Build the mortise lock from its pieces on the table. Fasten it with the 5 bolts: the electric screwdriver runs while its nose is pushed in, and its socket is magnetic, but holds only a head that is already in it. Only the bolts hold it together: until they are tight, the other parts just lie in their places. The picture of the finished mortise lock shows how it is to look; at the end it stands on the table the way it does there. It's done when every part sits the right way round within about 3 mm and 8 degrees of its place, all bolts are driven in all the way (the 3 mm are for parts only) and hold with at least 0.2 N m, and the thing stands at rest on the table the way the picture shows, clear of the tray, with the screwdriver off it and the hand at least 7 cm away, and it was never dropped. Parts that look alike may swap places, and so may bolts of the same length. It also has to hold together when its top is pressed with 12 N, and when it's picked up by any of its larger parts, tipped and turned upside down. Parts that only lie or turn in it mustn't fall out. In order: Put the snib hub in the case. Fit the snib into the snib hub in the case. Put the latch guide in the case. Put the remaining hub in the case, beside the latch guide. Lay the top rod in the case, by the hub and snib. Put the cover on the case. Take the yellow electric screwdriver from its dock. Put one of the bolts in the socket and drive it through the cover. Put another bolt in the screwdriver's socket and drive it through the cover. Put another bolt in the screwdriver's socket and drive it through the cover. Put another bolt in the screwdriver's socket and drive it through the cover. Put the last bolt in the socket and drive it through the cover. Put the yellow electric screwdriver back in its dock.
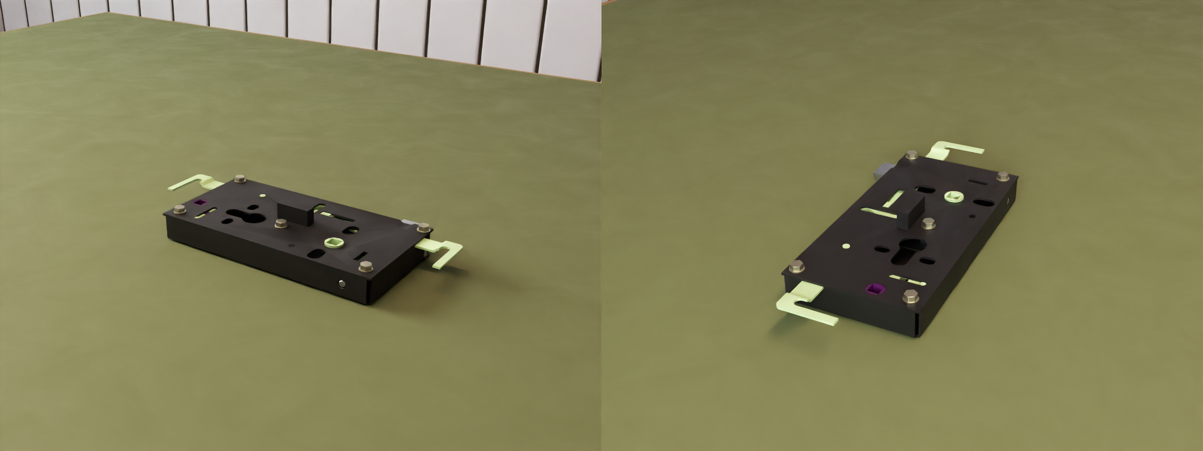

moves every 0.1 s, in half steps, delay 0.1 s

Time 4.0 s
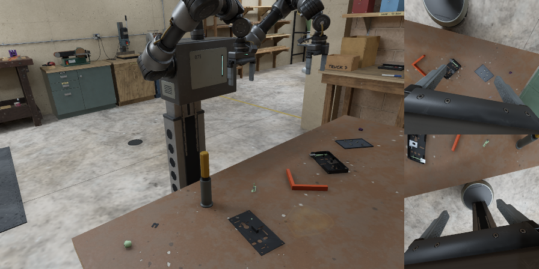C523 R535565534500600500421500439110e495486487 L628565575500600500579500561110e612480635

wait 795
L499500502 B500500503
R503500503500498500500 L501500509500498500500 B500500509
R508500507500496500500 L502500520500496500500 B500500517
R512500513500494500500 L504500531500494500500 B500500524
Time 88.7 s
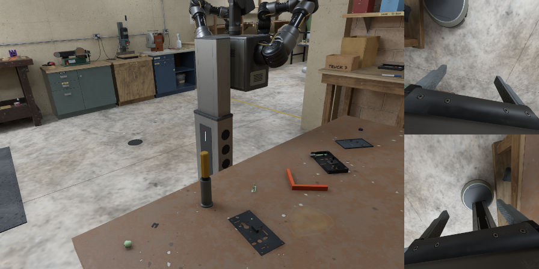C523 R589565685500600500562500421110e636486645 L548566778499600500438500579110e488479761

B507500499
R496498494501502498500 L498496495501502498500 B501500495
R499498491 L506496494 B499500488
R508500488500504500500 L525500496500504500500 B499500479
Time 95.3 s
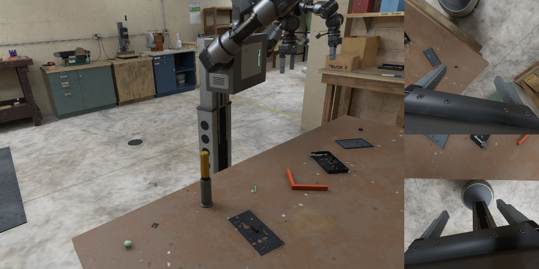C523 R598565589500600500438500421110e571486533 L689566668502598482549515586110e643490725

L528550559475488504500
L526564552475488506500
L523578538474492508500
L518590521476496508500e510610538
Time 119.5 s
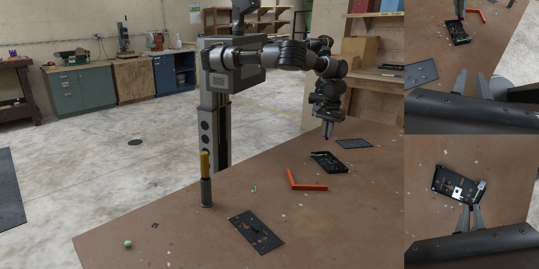C523 R632631522500600502446498584010e577538508 L643625591468573440412501548024e680542685

R515538391497578501500 L535502557560500468500
R514540407497564501500 L538500560563500467500
R512542424497548501500 L540500561563500467500
R508544448498528499500 L539498558558500470500e487446400
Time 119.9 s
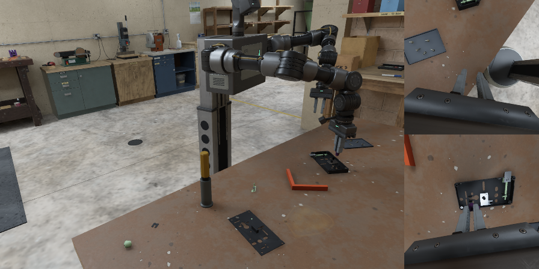C523 R634639503499600501489498599010e578548509 L650626603487596476412500548024e679527669

R505540468498512499500 L534496553547500474500
R505528485 L522496540531500484500
R504516495498500499500 L512500526518500492500
L507500511508500496500
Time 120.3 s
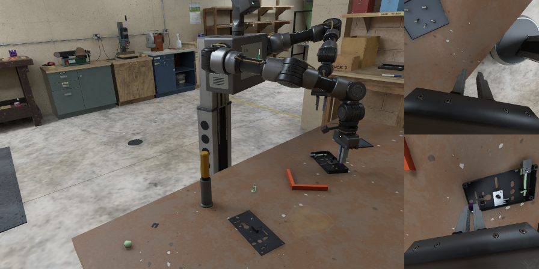C523 R635645498499600501495499600010e580553512 L655625611499600499412500548024e677522659

hold
L498500499
hold
R499500502
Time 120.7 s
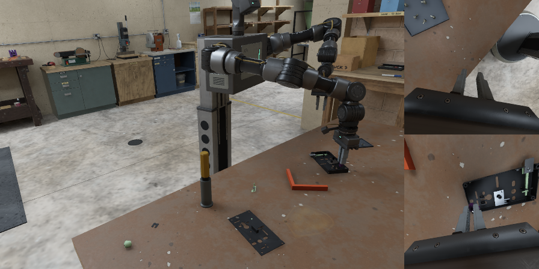C523 R635645498500600500495500600010e580553512 L656625611500600500412500548024e677522658

hold
hold
hold
L500500500
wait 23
R500500500
R502504501
R503510503500498500500
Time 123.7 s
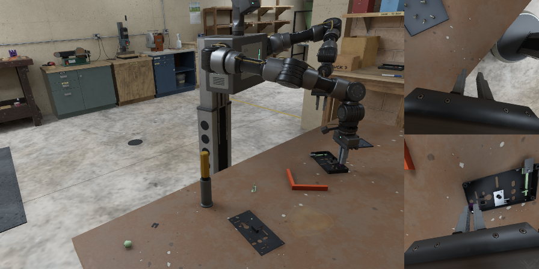C523 R635645498500600501495499600010e580553512 L656625611500600500412500548024e677522658

R503516503
R502520501
R501520498
R499518497
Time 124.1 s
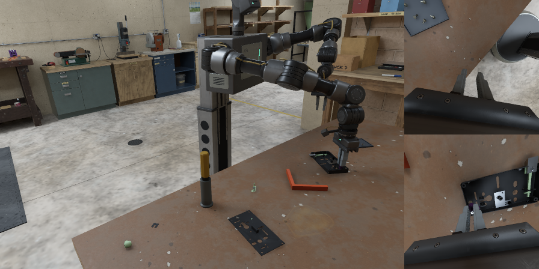C523 R636649498499600501494499600010e581556515 L656625612500600500412500548024e677522658

R499514497
R501510498
R500508500
R499508502
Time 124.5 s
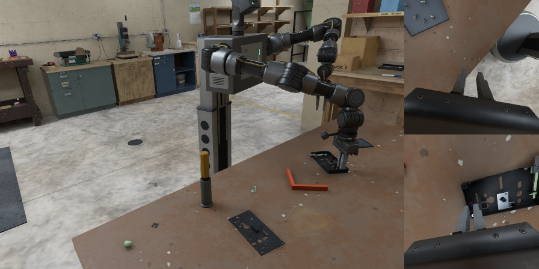C523 R636652498499600501494499600010e582558516 L656625611500600500412500548024e677522658

R500506500
hold
hold
hold
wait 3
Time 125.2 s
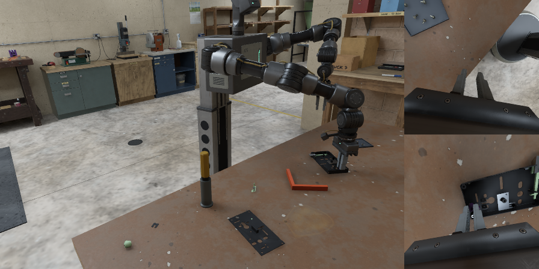C523 R636652498499600500494500600010e582558516 L655625612500600500412500548024e677522658

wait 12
R499498497500502500500
R499496497500504500500
R499500497
R500504500
R499504502
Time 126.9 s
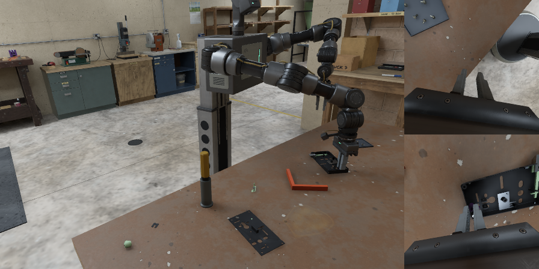C523 R636652498499600501496499600010e582559516 L656625611500600500412500548024e677522658

hold
hold
R500502500500502500500
hold
hold
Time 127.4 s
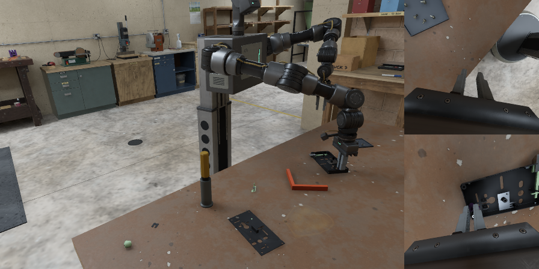C523 R636653498500600500497500600010e582559516 L656625612500600500412500548024e677522658

hold
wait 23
R498502499500498500514
R498502499500498500504
R500502500500500500500
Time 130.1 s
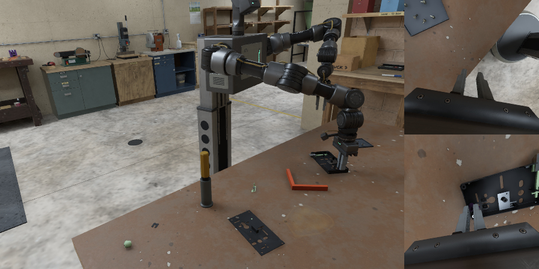C523 R636653498500600500496500600010e582559516 L656625612500600500412500548024e677522658

hold
R500500500
hold
hold
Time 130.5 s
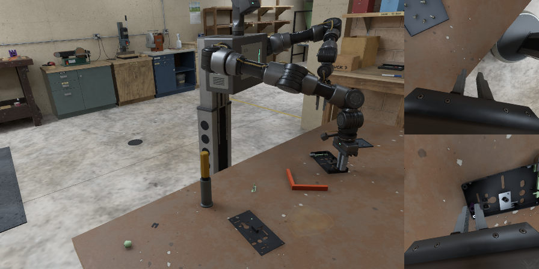C523 R636653498500600500496500600015e582559516 L656625611500600500412500548024e677522658

hold
R499500502
hold
R499496502
R499486502
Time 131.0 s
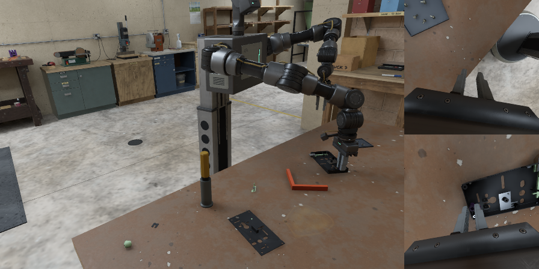C523 R636653498500600500496500600014e582558515 L656625611500600500412500548024e677522658

R499476502
R501466498
R501466498
R500478500
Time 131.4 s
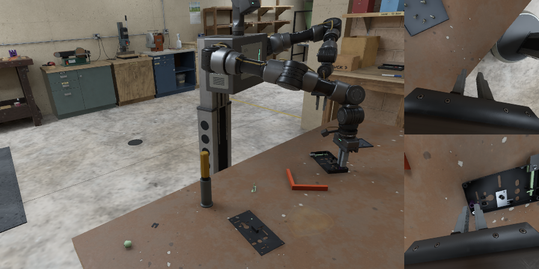C523 R636647498500600500496500600014e581554513 L656625612500600500412500548024e677522658

hold
R498498499
hold
hold
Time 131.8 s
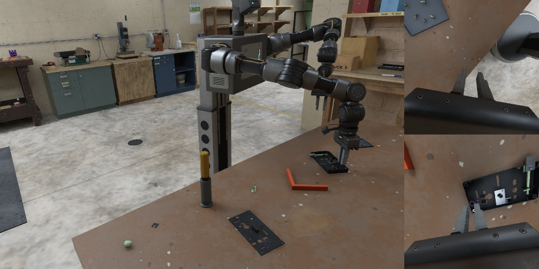C523 R636646498500600500496500600014e581553513 L656625612500600500412500548024e677522658

hold
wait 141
R498496499
R494488500
R484474497
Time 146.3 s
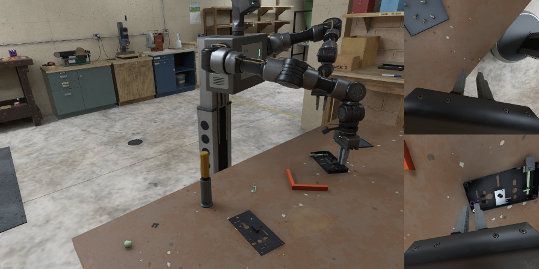C523 R635645498500600500496500600014e580553513 L656625612500600500412500548024e677522658

R471464492500500500532
R450462484500502500500
R432472482502504501500
R421484478502506501500
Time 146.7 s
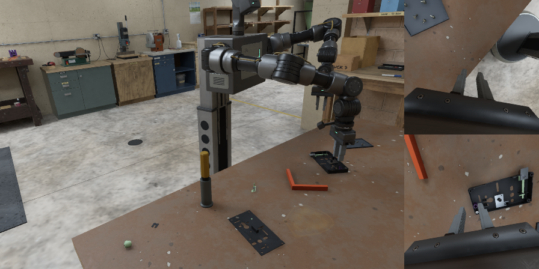C523 R628639496500600500497500600036e574548504 L656625612500600500412500548024e677522658

R411496475502506501500
R399502473502506501500
R389502471502508501500
R385504472502508501500
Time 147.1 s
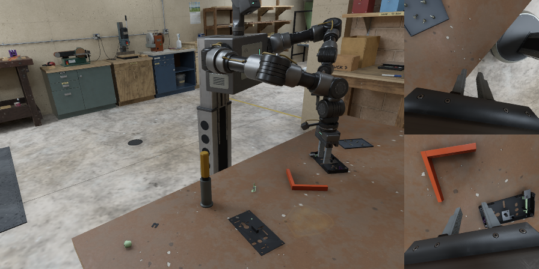C523 R607638490500600501502499600046e551545487 L656625611500600500412500548024e677522658

R387504472502508501500
R389504473504508501500e397494461
R391504472504508501500
R389504471502508501500
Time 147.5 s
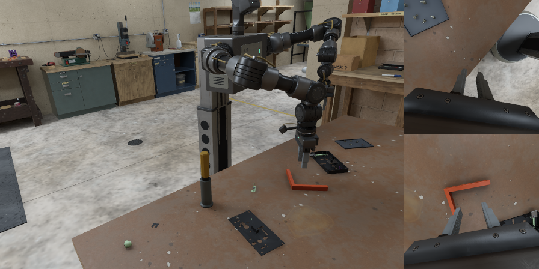C523 R584638484500600502508498600046e529544478 L656625611500600500412500548024e677522658

R387504471502508501500
R387504471502508501500
R393504473502506501500
R401504475501506503500
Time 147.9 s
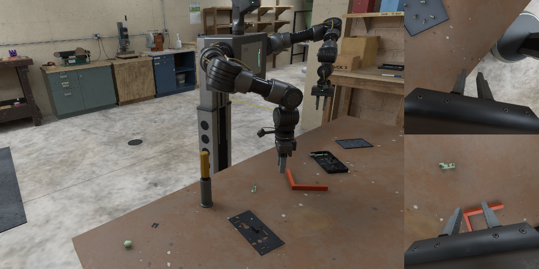C523 R562639478500600503513497599046e507545475 L655625611500600500412500548024e677522658

R411506477501506503500
R418516479502506501500
R430526482
R445534487500502500500
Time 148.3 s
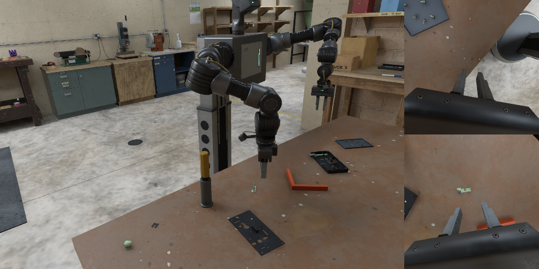C523 R545642473499600504517496599046e492546476 L656625612500600500412500548024e677522658

R465534492
R482524496
R494512498
hold
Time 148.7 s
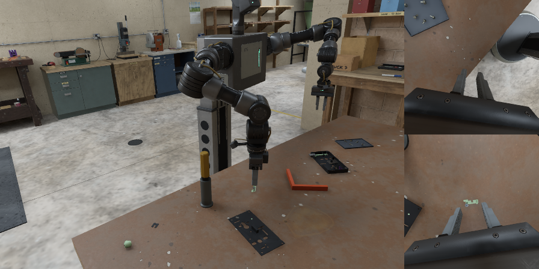C523 R540648472499600504517496598046e488548477 L656625611500600500412500548024e677522658

hold
hold
R500500500
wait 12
R500506500
R499514502
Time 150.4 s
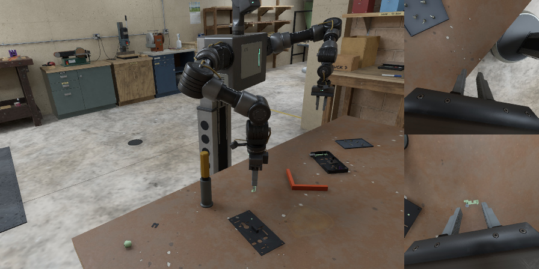C523 R540648472499600504517496598046e488548477 L656625611500600500412500548024e677522658

R499522502
R500524500500502500500
R500522500
R500520500
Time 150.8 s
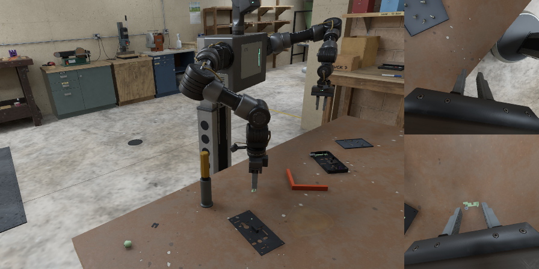C523 R540651472499600504517496598046e489550477 L656625611500600500412500548024e677522658

R500514500e509500499
R500508500
hold
hold
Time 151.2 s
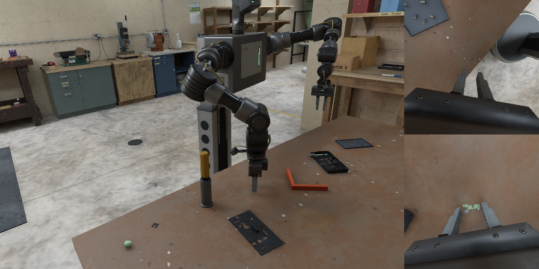C523 R540655472499600504518496598046e491551477 L656625611500600500412500548024e677522657

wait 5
R500500500500500500494
hold
hold
R499500502500500500494
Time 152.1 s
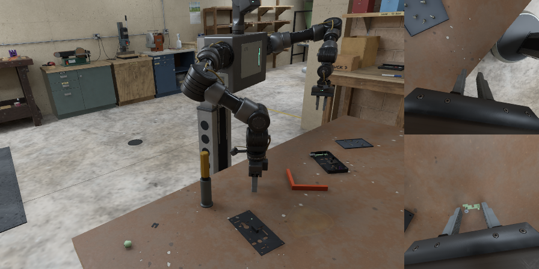C523 R540655472499600504518496598040e491551477 L656625611500600500412500548024e677522658

R499500502500500500494
R500500500500500500494
R500500500500500500494
hold
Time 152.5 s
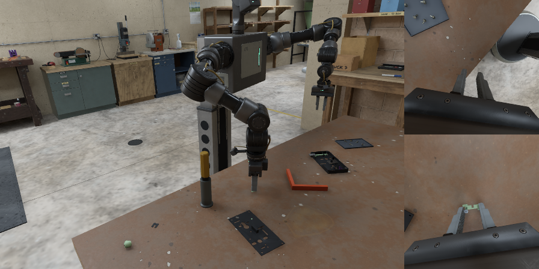C523 R540655472499600504518496598033e491551477 L656625611500600500412500548024e677522658

R500500500500500500494
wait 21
R500496500 L498500499500496500500
R500490500 L497500497497488503489
R502474501 L495500490493468508500
R504460506503498499500 L493502483488446515500
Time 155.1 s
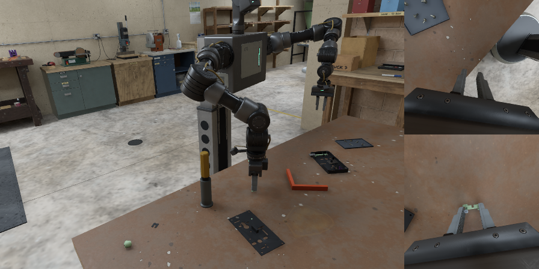C523 R540654472499600504518496598032e490550477 L655625611499600499409499543024e678523659

R519452519508492494500 L489502477486428521500
R533452537515486486500 L488500474484418526500
R555460560525478477500 L487500470486414529500e508530549
R573470575530472468500 L487500470488414534500
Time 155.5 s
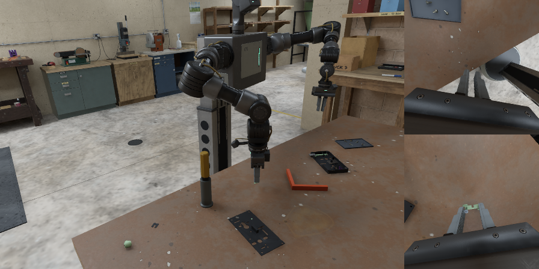C523 R545644477505599511511489599032e488547477 L653625606487598485401486494013e680529668

R582474585533468461500 L487500470493414538500
R584474587534466457500 L489498471493418542500
R585472590533468454500e506514500 L487500472497420545500
R587470590530470451500 L489500473500420549500
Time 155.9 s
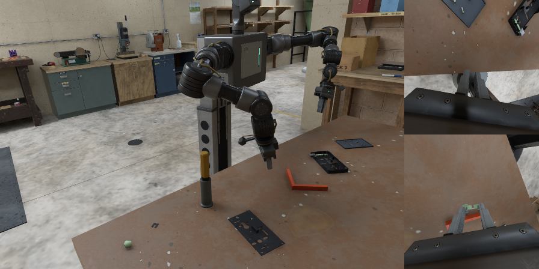C523 R561639494525590536483467593032e489549477 L651625600475592469428461442013e680537678

R594468593530470445500 L487498472503422552500
R599468599530470441500 L489498473506424555500
R597466596528474440500 L487496470507428558500e497536527
R592464592526478439500e533550503 L487496470510430561500
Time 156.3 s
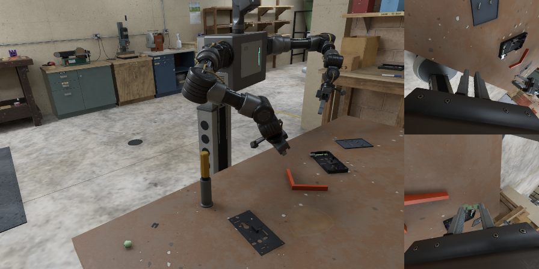C523 R580632513544567560451462579032e493556477 L648625594464581455486447416013e680545684

R586466588523482440500 L489496473513432564500
R582466585521486440500 L489494473514436567500
R580468586520490439500 L488496474516440569500
R581468584520492439500 L489496473518444570500
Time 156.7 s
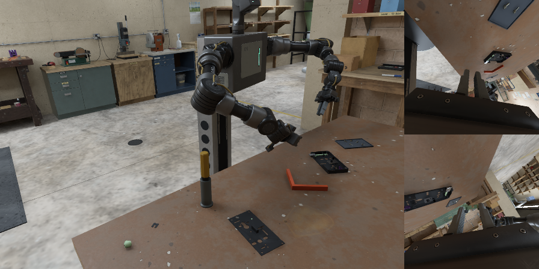C523 R597625531557535574429476566032e502568479 L646624588454567442547463420013e679554688

R578470579518496445500 L490496473521446573500
R573474575516498450500 L490496473522450576500
R561482568510500465500 L490496475523454578500
R552490563507500481500e553540523 L488496474524458581500
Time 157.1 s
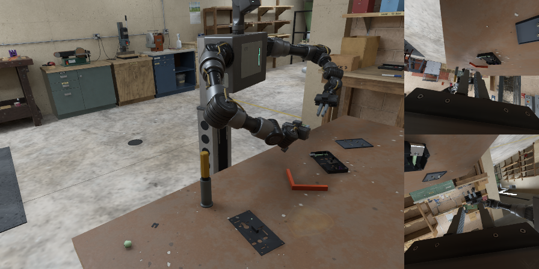C523 R612620547561505579421497561032e513583485 L644623583447550432581508442013e677564689

R543496551503502492500 L490496475526462581500e488548498
R535500544 L492494474528466582500
R523500530 L490494473529472585500
R513500517 L490494475529476587500
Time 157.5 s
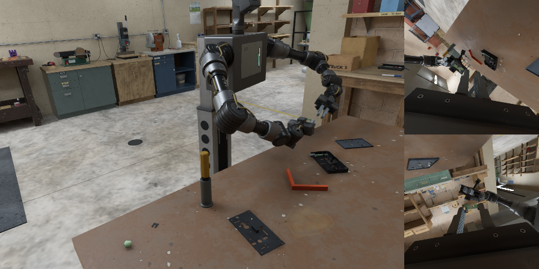C523 R620619557562500579421500562032e521587488 L642622578442531425572562470013e674574689

L489494477529480587500
L490494475531484587500
L489494473529490580500e475554481
L485496469524494570500
